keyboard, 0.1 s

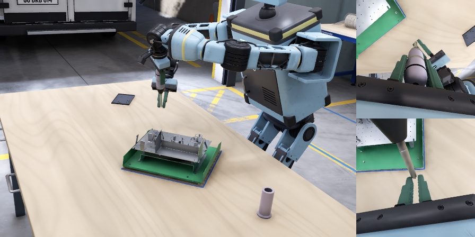R -34 653 1690, -9 79 -61, -99 0 14, 12. L -43 509 1620, 6 92 38, -44 -31 84, 36. Base. Camera 1546, 2 39 92, 100 -6 0

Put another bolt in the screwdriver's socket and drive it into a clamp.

R> r1 z5 L> r2 s1 x36
